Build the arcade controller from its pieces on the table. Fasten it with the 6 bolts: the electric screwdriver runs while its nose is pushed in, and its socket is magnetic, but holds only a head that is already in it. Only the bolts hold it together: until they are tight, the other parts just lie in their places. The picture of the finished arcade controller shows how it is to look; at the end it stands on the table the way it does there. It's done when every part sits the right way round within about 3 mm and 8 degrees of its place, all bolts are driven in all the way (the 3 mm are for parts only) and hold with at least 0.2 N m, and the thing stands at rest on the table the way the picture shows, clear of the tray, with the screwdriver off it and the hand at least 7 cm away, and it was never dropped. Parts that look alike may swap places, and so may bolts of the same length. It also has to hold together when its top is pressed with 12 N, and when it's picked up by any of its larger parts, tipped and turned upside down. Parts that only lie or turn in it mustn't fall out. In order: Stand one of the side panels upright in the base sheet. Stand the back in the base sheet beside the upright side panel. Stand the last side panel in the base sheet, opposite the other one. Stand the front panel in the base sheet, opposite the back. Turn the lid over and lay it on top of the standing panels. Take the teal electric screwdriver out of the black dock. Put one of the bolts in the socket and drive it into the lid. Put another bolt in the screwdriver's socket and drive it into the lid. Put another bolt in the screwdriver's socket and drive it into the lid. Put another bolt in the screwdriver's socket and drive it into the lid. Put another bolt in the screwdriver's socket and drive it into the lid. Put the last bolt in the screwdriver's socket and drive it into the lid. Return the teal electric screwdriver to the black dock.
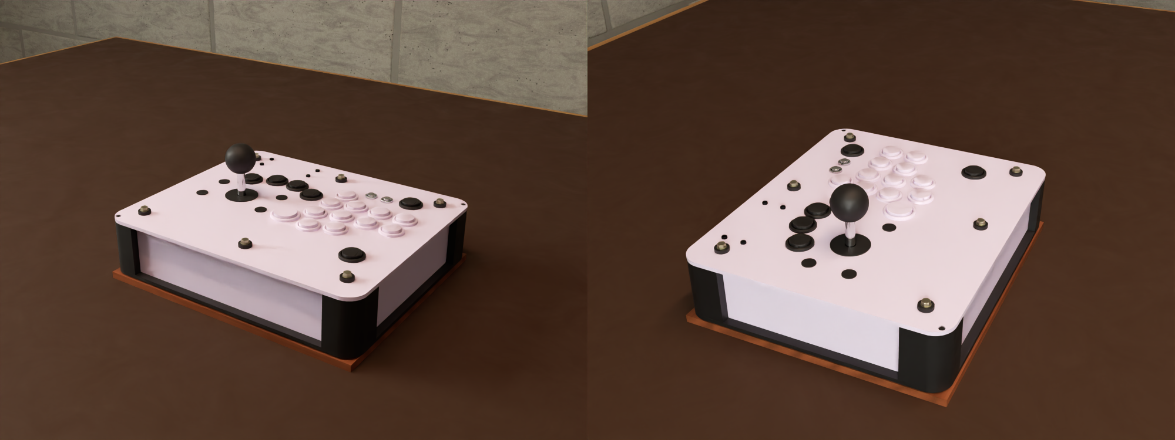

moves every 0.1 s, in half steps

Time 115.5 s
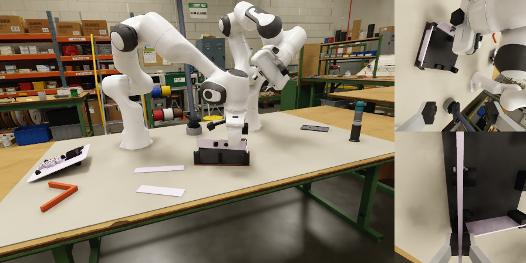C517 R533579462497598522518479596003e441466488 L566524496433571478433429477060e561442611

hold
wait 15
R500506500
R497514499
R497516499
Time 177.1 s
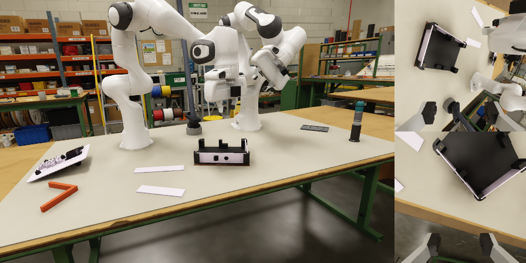C517 R526541456500600499580501560049e431446516 L566524496432571478433429477060e561442611

R470422470501560502504 L499500498500500500503
R466430468500558500500 L492504493
R459438462500558500505 L480508483500500500492
R452448457500558500500 L465514470
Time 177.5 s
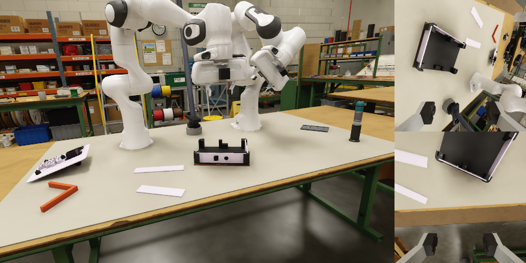C517 R518525449500600499598501519058e427443521 L564525494432570479433429477063e562441609

R447460451501556502504 L451520460499500498480
R441474444503556501500 L439526450
R435488441502558499500 L430528445498498501488
R431506438500558500500 L430528445
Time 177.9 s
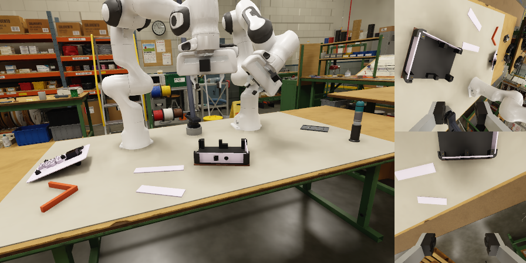C517 R506519437500600501597500476062e424442522 L552530484433571479433429477036e566440599

R438518442498558501500 L438524451500500500495
R443534448501558502500 L450518458
R450544453500556500500 L460512469
R455556458500556500500 L474508479497498499500
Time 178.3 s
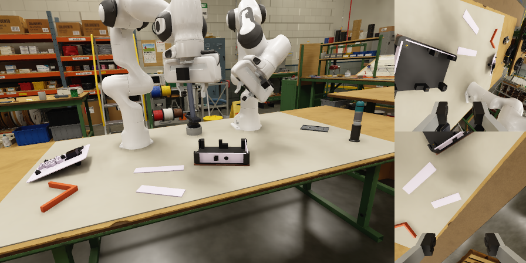C517 R493526426500600501577501437062e423443518 L540534475432571479433429477031e571440588

R462564463498558501500 L487506487
R467576469500558500500
R472582471500558500500 L497502499500500500503
R476592474498556501500
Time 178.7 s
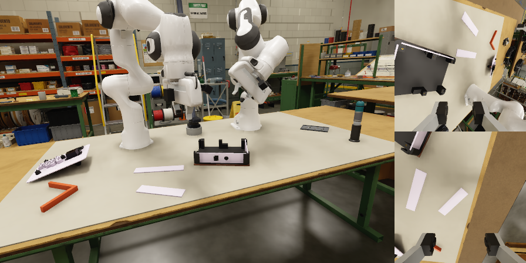C517 R486541419500600501542501409062e423446511 L539535473433571478433430477031e571440587

R478598478498556501500
R480598483500558500500 L500500500498500501496
R481598485500556500500
R484596486498554501500
